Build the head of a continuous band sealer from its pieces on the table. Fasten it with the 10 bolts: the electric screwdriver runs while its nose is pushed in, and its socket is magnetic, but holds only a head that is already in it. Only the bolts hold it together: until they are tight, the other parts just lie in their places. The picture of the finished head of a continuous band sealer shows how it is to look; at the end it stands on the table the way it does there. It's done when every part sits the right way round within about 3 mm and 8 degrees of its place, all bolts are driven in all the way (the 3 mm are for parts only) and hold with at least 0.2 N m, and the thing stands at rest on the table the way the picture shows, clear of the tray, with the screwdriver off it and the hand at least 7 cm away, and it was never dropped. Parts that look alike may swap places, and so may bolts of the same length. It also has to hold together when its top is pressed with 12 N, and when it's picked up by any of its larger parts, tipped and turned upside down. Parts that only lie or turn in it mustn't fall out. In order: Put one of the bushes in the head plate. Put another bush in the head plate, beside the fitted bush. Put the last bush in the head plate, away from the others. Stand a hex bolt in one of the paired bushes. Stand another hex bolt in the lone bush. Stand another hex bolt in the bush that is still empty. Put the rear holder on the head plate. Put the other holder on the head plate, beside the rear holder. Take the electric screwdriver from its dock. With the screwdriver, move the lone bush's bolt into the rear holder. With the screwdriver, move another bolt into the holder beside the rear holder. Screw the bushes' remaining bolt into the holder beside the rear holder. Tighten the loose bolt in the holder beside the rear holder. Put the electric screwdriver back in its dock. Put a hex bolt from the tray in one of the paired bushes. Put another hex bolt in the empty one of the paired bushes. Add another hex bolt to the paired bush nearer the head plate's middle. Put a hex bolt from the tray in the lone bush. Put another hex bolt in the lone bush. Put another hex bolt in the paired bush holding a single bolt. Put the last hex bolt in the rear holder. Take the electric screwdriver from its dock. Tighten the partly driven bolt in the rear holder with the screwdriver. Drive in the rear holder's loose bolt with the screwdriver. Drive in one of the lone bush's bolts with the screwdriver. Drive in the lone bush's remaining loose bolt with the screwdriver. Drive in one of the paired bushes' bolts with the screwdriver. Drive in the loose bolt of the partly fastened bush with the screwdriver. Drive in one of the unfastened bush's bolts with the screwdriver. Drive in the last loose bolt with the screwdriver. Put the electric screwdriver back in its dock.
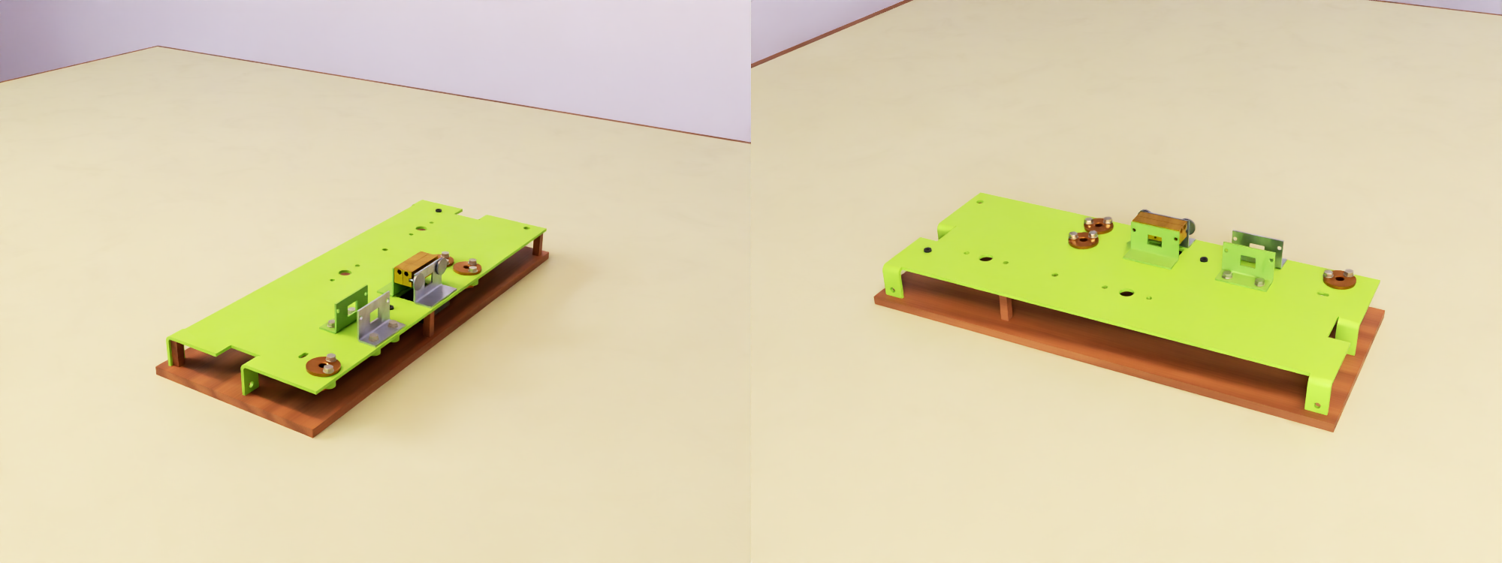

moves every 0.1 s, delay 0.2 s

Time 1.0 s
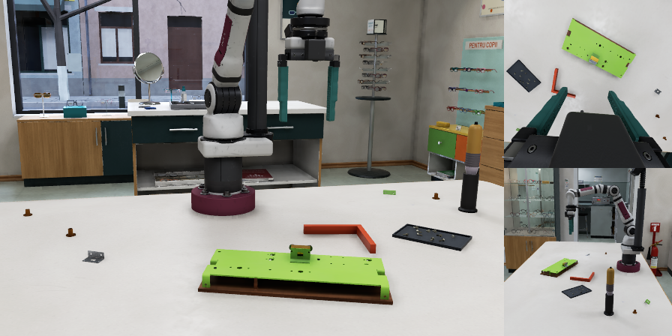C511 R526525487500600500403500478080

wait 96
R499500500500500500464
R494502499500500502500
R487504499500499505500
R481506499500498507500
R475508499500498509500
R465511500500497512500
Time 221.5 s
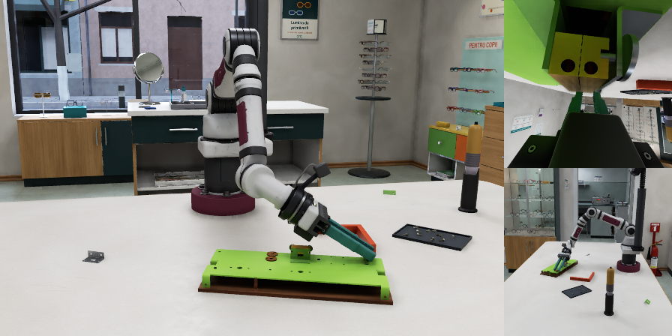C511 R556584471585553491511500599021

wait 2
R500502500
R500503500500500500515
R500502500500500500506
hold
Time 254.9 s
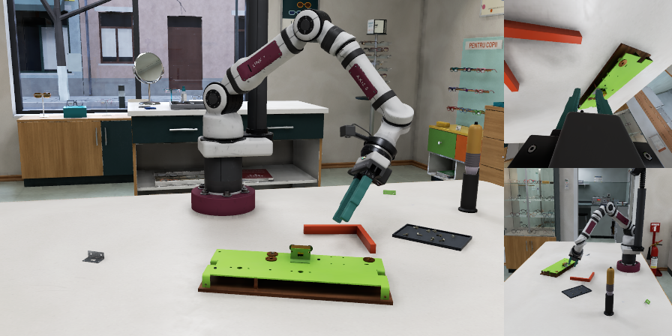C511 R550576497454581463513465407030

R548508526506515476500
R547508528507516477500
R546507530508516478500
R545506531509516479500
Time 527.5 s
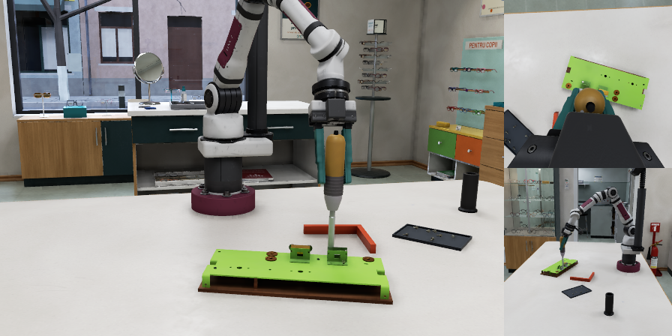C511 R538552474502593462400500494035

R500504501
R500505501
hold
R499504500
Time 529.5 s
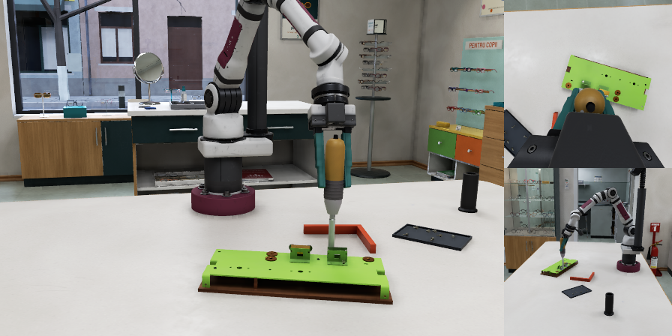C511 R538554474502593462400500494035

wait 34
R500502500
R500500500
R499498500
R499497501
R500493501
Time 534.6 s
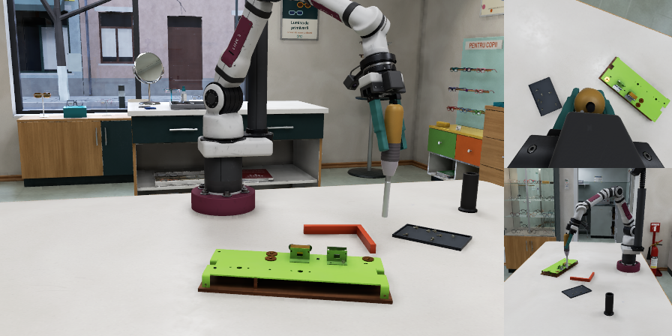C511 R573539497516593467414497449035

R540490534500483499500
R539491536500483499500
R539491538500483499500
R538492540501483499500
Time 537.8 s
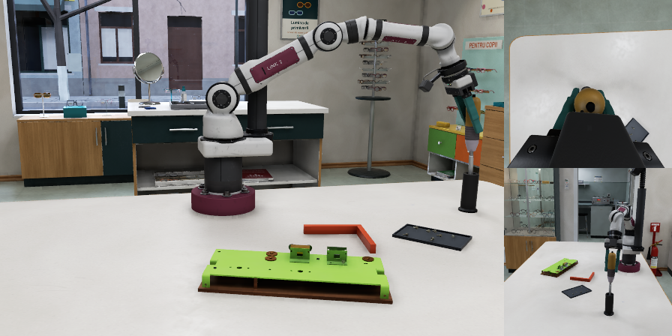C511 R645543579542591502506499400035

R502517500500500502500
R502515500
R502514500500500501500
R501511500500500501500
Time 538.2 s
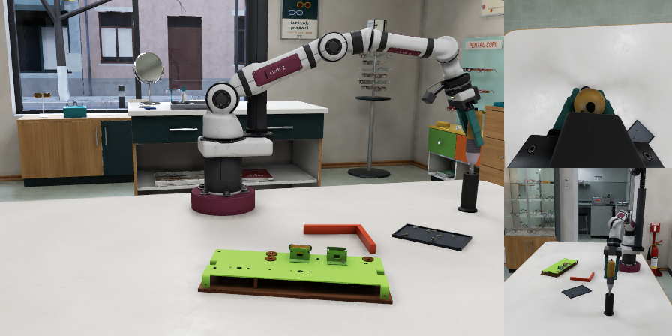C511 R646551578539592502506499400035

R501509500500500501500
R500505500
hold
hold
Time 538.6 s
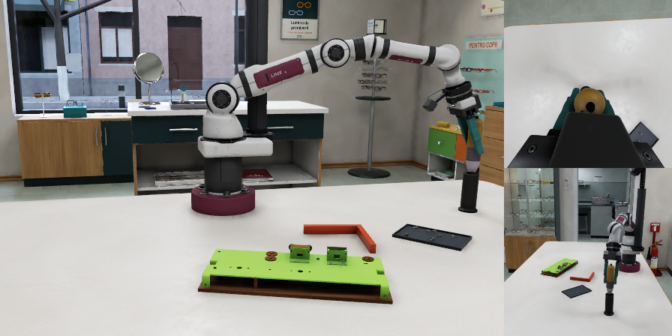C511 R647556578538593502506499400035

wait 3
R500500500
R500502500
R500504500
R500504499501500501500
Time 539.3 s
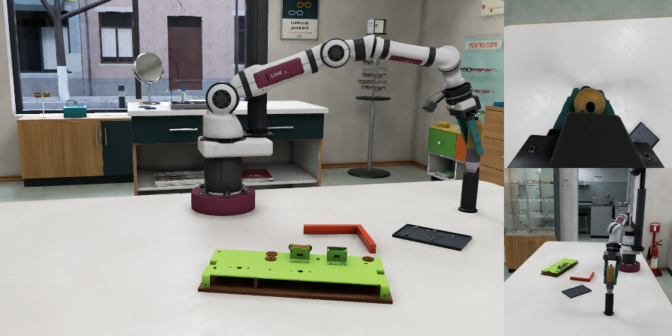C511 R647556578538593502506499400035

R500503499
R500501500500500500500
R500501500
R500501500
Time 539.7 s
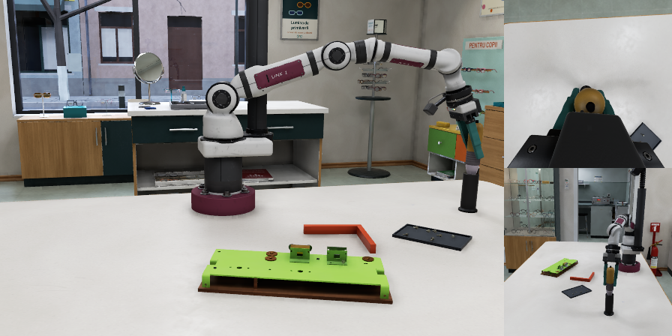C511 R647558578537593502506500400035

hold
R500500500
R501500500
hold
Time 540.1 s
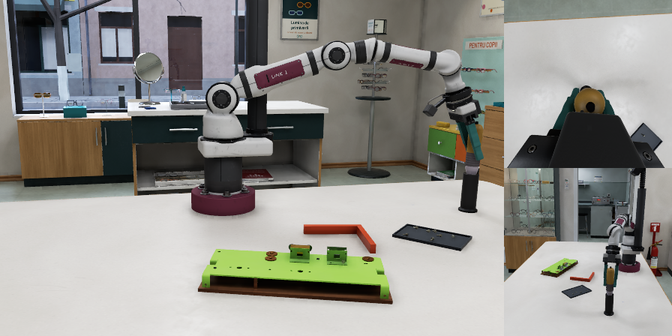C511 R647559578537593502506500400035

hold
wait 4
R501501500500500499522
hold
hold
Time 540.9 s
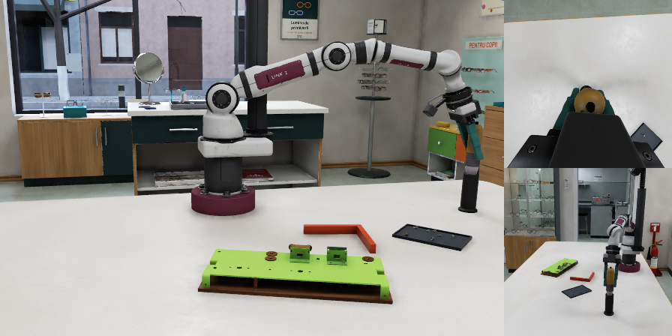C511 R647559578537593502506500400035

hold
hold
hold
R499499500
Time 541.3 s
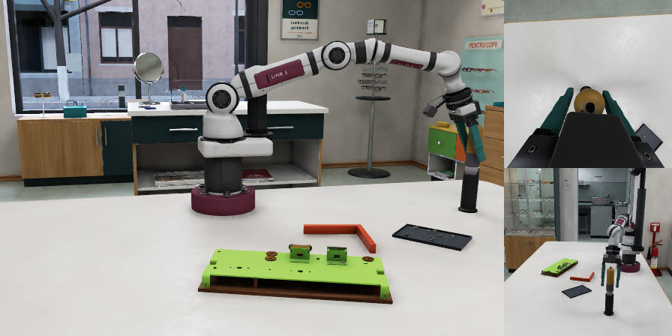C511 R647559578537593502506500400057

R497499499
R496498499
R496499500
R494498500
R492497501
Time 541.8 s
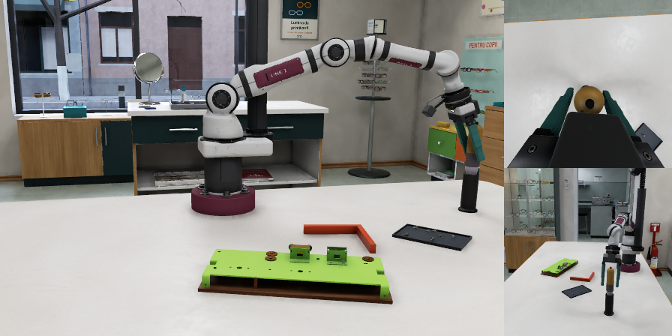C511 R646559578538593502506500400057

R488495500
R483493500500500501500
R479491499
R475490498
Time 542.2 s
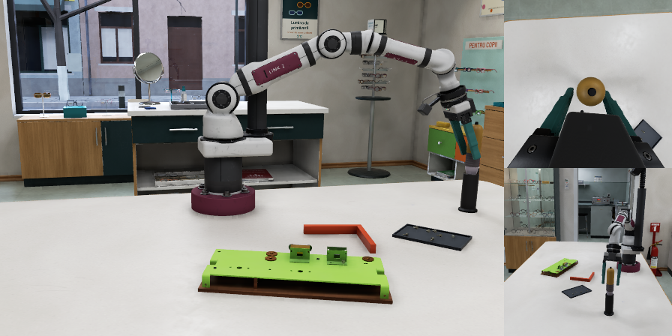C511 R643557578538593502506500400057

R476490498
R480492498
R485494499
R490495500
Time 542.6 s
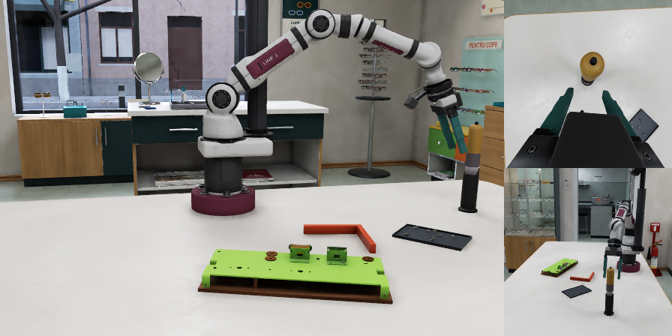C511 R632553578538593502506500400057

R493496500
R496497499
R497498499
hold
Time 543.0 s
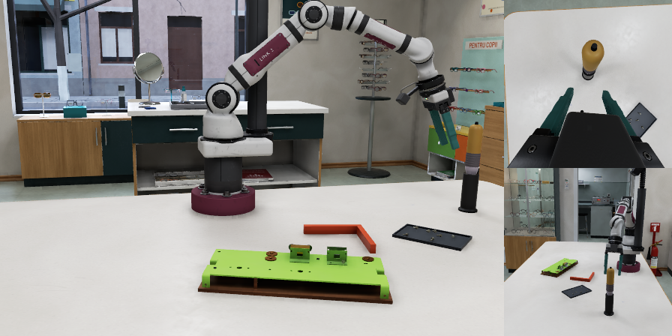C511 R629551578538593502506500400057

hold
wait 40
R500500500500500500472
R499501497501503500500
R498501493502507501500
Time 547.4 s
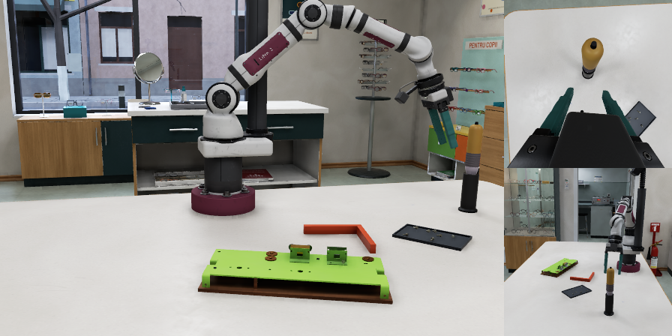C511 R628551577537593502506500400057

R497502490503510502500
R496503489503511503500
R494504485504515503500
R492505480505520504500
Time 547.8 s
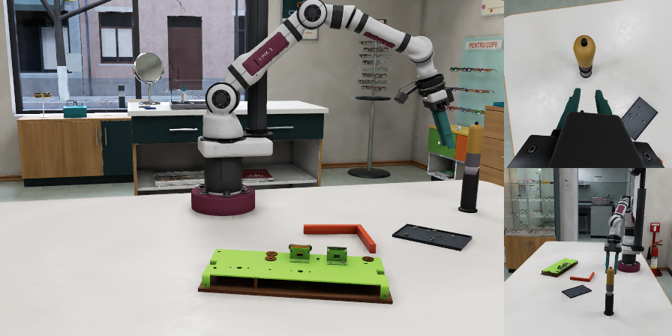C511 R627551575536593501497503400029

R490508475506526505500
R489510472507530505500
R488512470507532505500
R488513469506532506500
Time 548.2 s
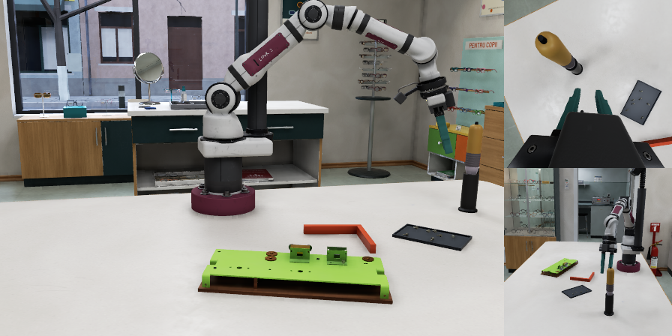C511 R623554565530595498464510407029

R487513470506532506500
R486513472505532505500
R486513473504532505500
R486514474504532505500
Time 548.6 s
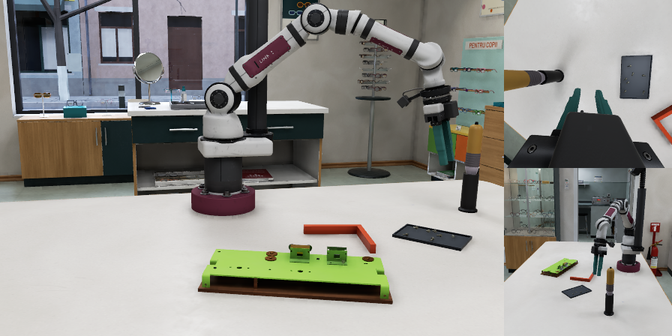C511 R618559553521598496425513435029

R487516474503533505500
R489517473503533504500
R489518472502533504500
R489517473502533504500
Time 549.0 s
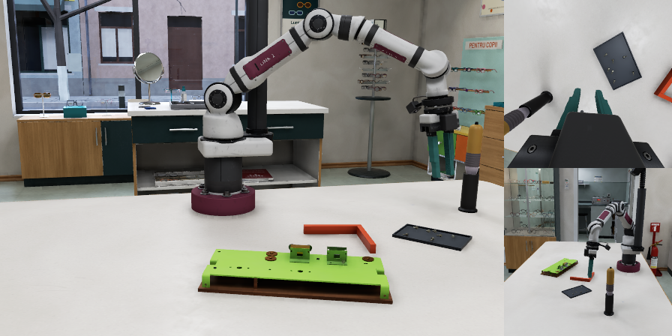C511 R613565543513599494405510471029

R487517473501532504500
R486517471500532503500
R486518471500532503500
R487519474500531503500
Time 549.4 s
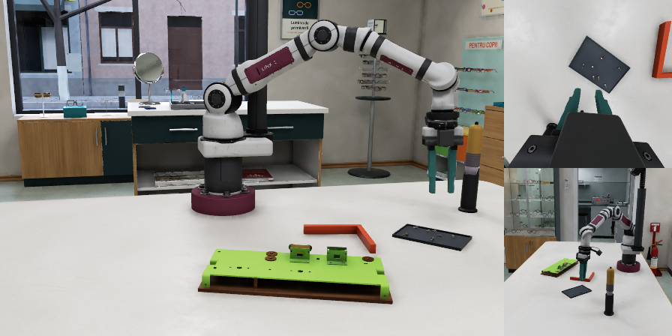C511 R607573530503600493403504524029

R488519480499525503500
R491517486499518502500
R494514491499512501500
R497512495499507500500
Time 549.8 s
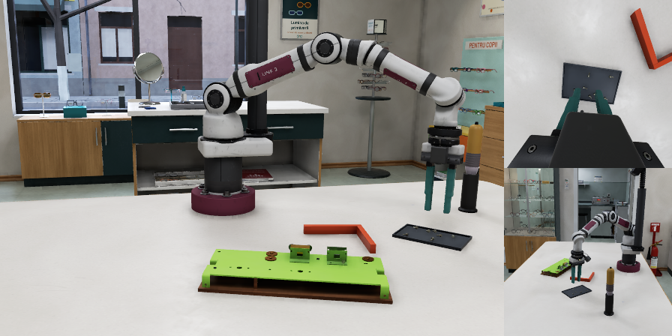C511 R602580521496600494418500557029

R499509497499504500500
R500507498
R500504498500501500500
hold
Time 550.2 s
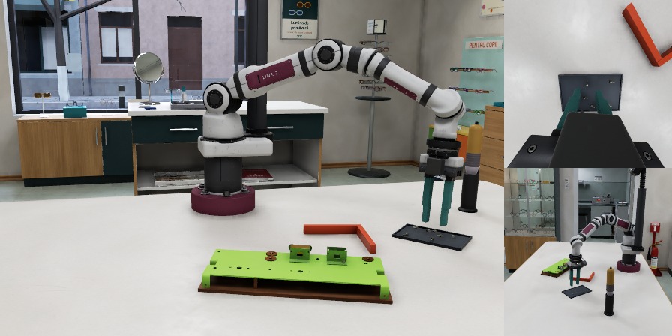C511 R601585519494600493427500568029

hold
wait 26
R500501500500500500485
R500503500
R501506500500501500500
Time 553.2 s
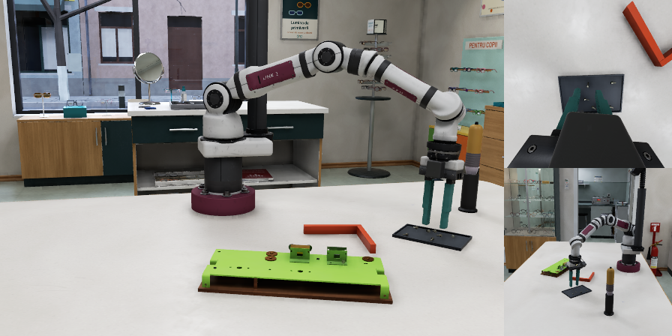C511 R601586518494600494427500568029

R501509500500502500500
R500511500500502500500
R500511500500502500500
R501509500
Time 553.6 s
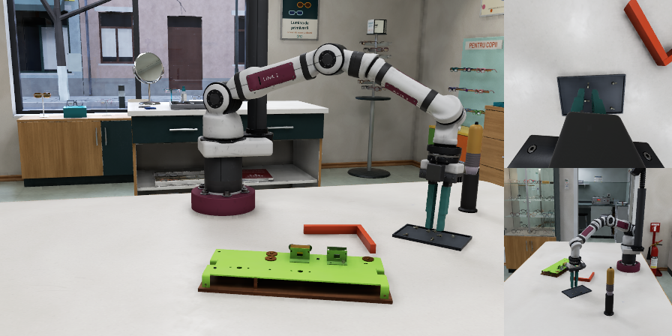C511 R601589518494600494428500569014

R501507499
R501505500
R500503500
R500502500
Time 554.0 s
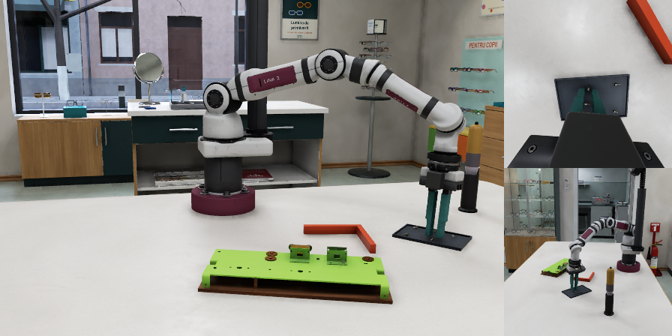C511 R601592518494600494429500570014

hold
R501501500
R501501500
hold
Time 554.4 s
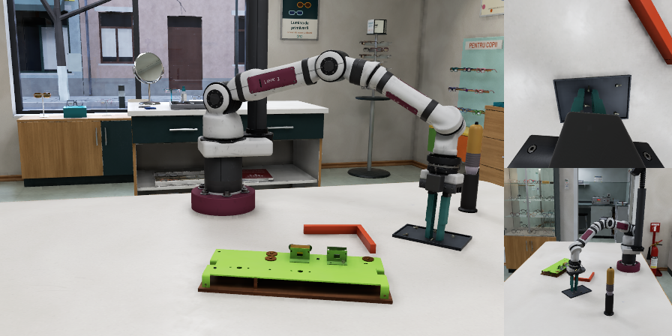C511 R601593518494600494429500570014

R500501500500500500487
hold
hold
hold
